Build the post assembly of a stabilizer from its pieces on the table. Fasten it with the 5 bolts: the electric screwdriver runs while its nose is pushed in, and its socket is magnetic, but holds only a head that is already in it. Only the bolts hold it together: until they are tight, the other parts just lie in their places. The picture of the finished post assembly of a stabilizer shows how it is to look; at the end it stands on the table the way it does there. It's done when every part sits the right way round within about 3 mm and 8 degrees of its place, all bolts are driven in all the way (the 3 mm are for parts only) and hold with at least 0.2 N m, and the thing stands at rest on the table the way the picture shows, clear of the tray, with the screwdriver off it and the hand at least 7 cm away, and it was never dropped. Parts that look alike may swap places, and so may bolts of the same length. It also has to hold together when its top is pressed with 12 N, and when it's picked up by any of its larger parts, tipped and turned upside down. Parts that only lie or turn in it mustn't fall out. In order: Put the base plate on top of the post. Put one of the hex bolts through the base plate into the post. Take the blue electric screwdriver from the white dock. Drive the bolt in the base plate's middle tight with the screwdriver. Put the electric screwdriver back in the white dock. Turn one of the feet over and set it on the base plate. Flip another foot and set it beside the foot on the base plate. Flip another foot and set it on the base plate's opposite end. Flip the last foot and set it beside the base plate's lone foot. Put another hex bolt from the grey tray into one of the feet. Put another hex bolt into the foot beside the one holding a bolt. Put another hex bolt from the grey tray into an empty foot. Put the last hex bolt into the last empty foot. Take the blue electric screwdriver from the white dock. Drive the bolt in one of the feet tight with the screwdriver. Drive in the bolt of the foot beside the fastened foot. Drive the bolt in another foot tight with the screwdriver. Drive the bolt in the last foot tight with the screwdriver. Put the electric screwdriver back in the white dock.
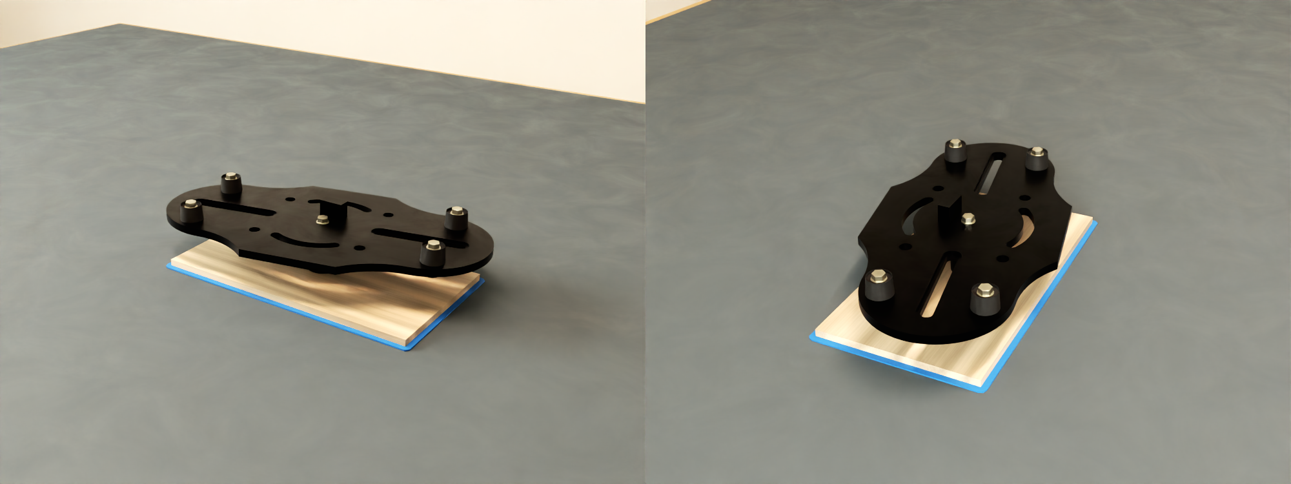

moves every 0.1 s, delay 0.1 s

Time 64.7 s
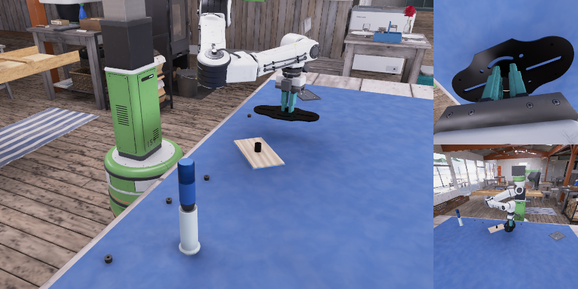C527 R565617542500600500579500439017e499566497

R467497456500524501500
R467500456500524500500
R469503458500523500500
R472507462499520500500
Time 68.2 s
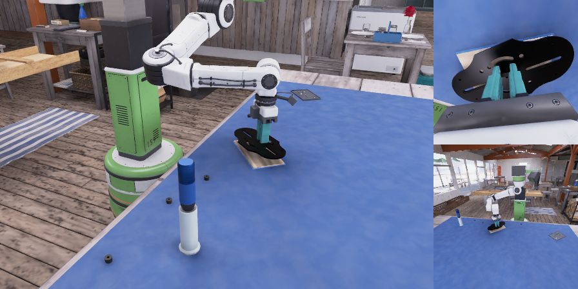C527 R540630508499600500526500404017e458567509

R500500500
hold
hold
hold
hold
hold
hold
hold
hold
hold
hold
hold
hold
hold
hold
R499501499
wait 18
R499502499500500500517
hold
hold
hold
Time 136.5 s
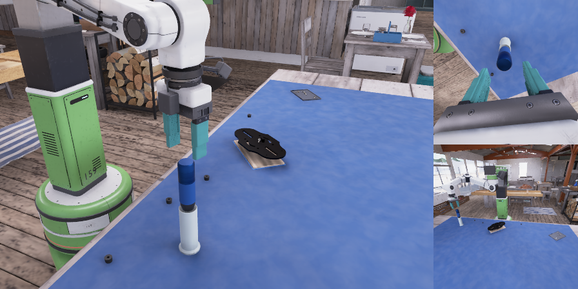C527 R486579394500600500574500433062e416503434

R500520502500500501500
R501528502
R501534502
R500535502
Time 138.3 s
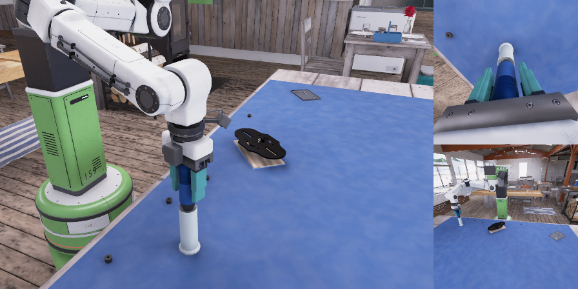C527 R487605396499600500574501433043e418517429

R500500500500500500490
R500500500500500500490
R500500500500500500490
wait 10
R500498500
R500494500
R500487500
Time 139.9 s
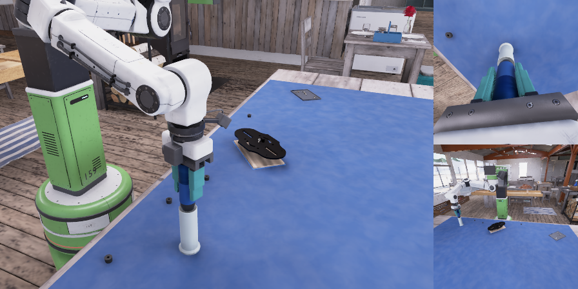C527 R487605396499600500574501433035e418517429

R499478500
R499470500
R499465500
R500463500
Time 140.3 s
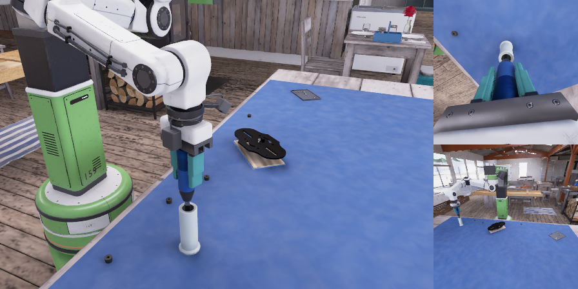C527 R486595396499600500574501433035e417513431

R500463499
R500465499
R500468501
R501474502
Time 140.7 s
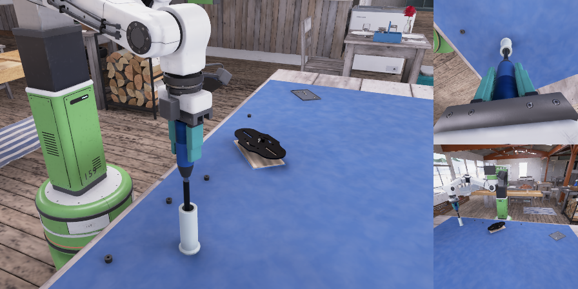C527 R486580395499600500574501433035e416505433

R500482501e499497502
R500489500
hold
hold
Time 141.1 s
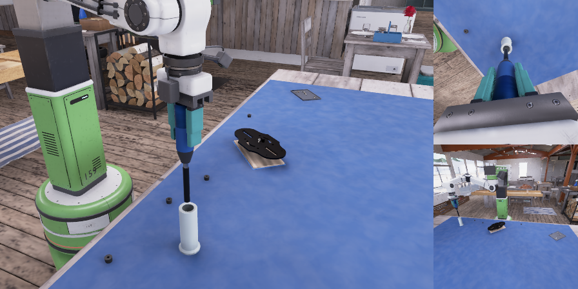C527 R486574396499600500574501433035e415502435

R500499500
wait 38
R501497502
R502495504
R504492510e498501500
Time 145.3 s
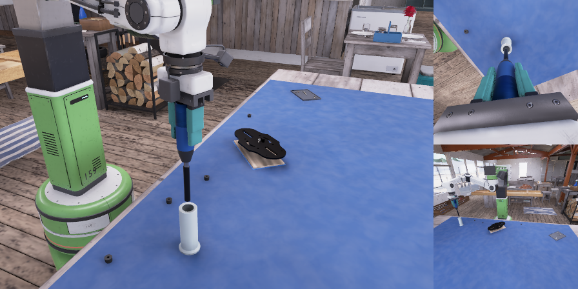C527 R487573396499600500574501433035e415502435

R507490518500499500500e497505499
R511489526
R514488533500499500500e501498501
R518488540500498500500e502504498
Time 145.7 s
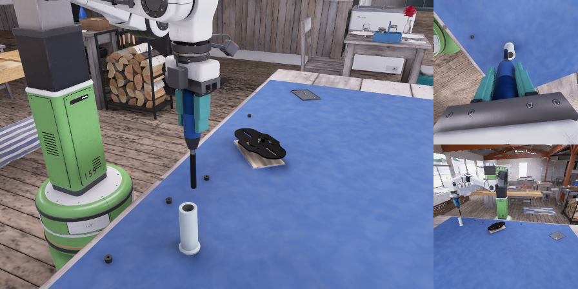C527 R490570405499600500574501433035e414502435

R521490547
R524493551501498500500e512498495
R524495552501497500500e516505491
R524498552
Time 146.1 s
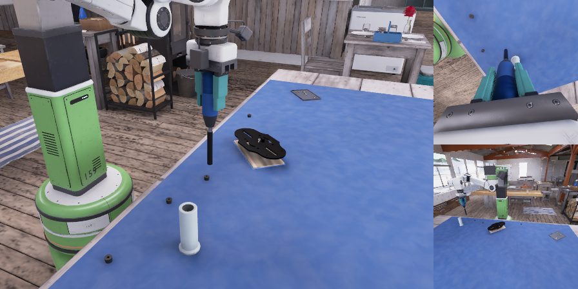C527 R501566427499600500577501436035e419503433

R524500552500498500500
R524502551500498500500
R524504551500497500500
R524505551e540508489
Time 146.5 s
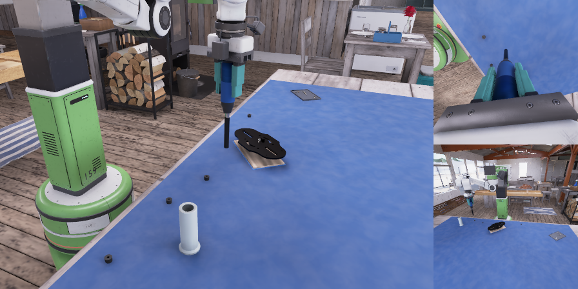C527 R509567445499600499578501438035e427502430

R524505552500498500500e545514489
R524506551500498500500
R523507551500497500500
R522509550
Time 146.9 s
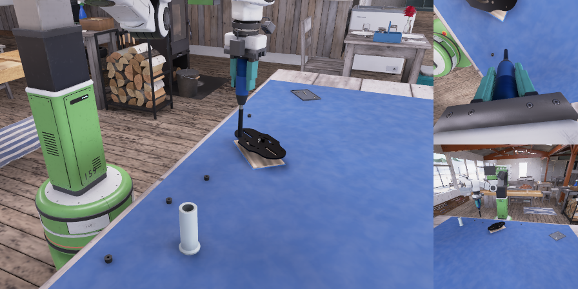C527 R519570467499600499580500441035e446504427

R522511550501498500500
R522514550500498500500
R521518550500497500500
R519520545
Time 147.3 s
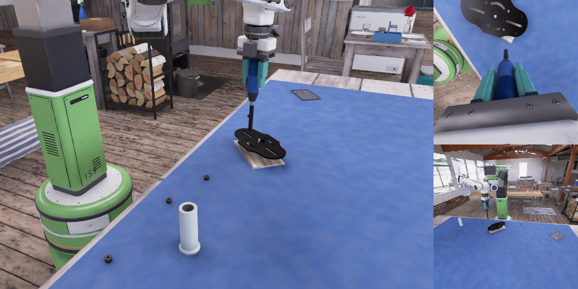C527 R529576488498600499582501443035e470504429

R517521539501498499500
R513520531
R510517525500499500500
R507513517500499500500
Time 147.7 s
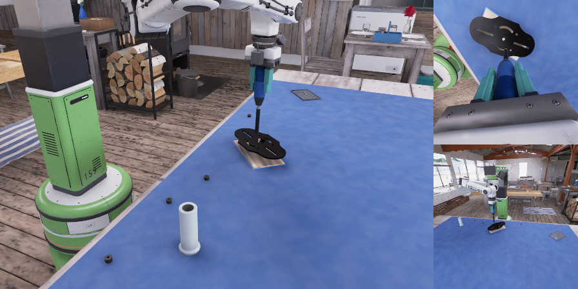C527 R535585503499600499584500445035e491508435

R505510511500499500500
R502506504
hold
hold
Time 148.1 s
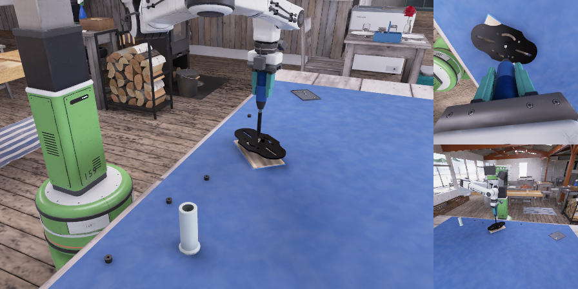C527 R537589507499600499584500446035e498510438

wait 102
R500499501
R501501503
R502503504
R503504504
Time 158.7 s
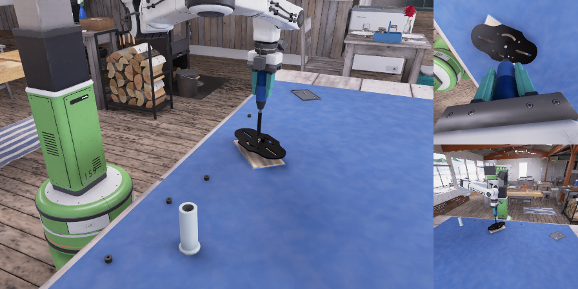C527 R537590508499600499584500446035e499511439

R502504504
R501504503
R501503501
R500501500
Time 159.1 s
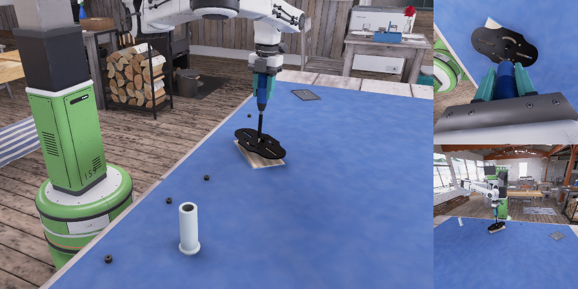C527 R538592509499600499584500446035e501512440

R500500501
R499500501
R500500500
R500500500
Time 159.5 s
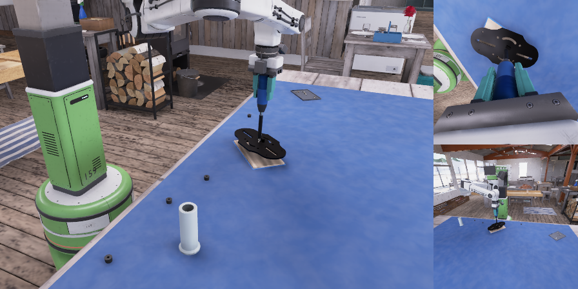C527 R538593509499600499584500446035e501512440

R500500500
R499500500
R498500499
R498500499
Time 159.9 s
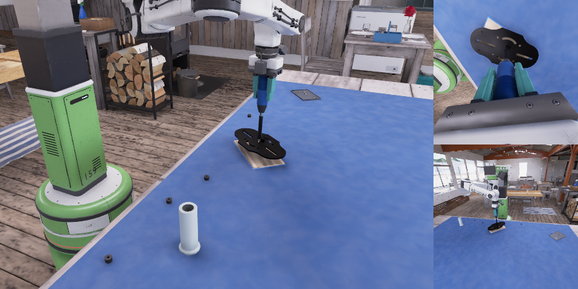C527 R538593509499600499584500446035e501513440

R498500498500500500500
R498500499
R498500499
hold
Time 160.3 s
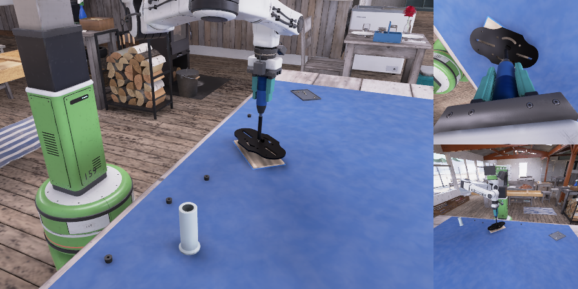C527 R538593509500600499584500446035e500513439

hold
hold
R500500500
hold
hold
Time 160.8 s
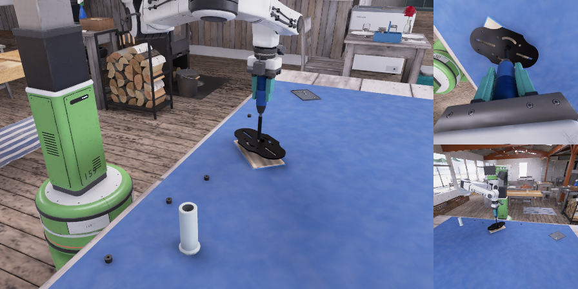C527 R538593509500600499584500446035e500513439

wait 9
R499500499
hold
R498499499
hold
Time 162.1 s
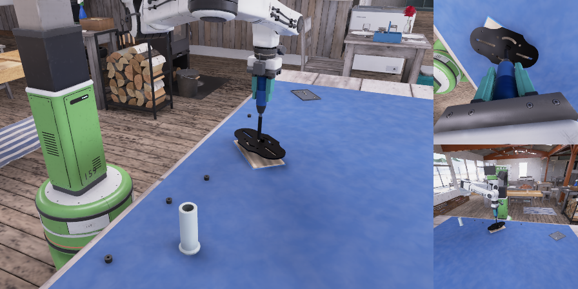C527 R538593508500600499584500446035e500513439

R499500499
hold
hold
R500498501
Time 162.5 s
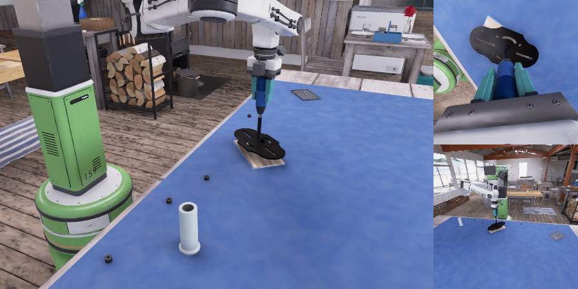C527 R537594508500600499584500446035e500513439

R500499501
hold
hold
hold
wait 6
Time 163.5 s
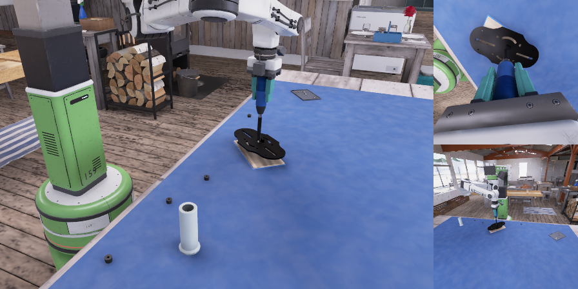C527 R537594508499600499584500446035e500513439

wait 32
R500500500
R500501500
R500503500
R500504500
hold
hold
R499503500
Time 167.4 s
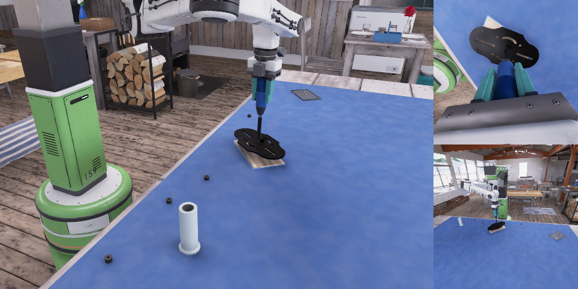C527 R537595508499600499584500446035e501513439

hold
hold
R500503500
hold
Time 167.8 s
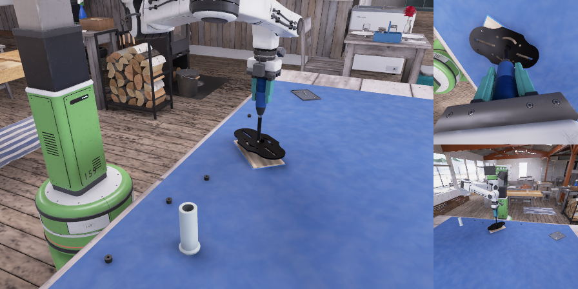C527 R537595508499600499584500446035e501513439

hold
R499503500
hold
R500503499
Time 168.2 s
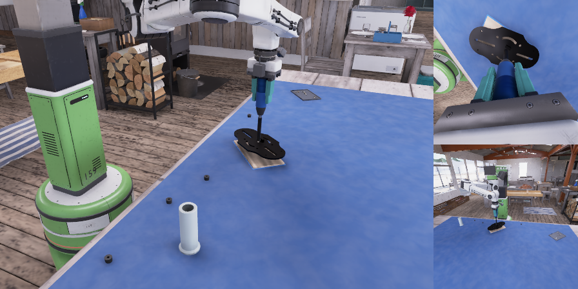C527 R537595508499600499584500446035e501514439

R500503499
hold
R499503500
R499504500
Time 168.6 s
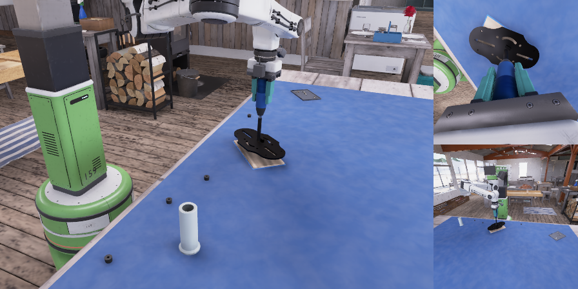C527 R537595508499600499584500446035e501514439

hold
R500503500
hold
hold
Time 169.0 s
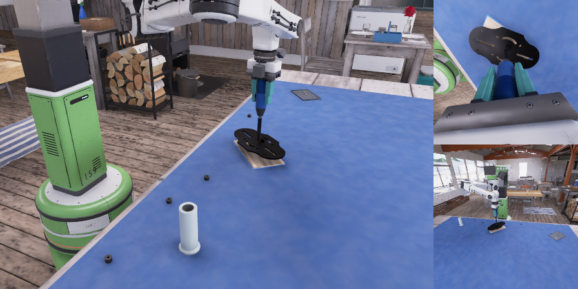C527 R537596508499600499584500446035e501514439

hold
R500504500
hold
hold
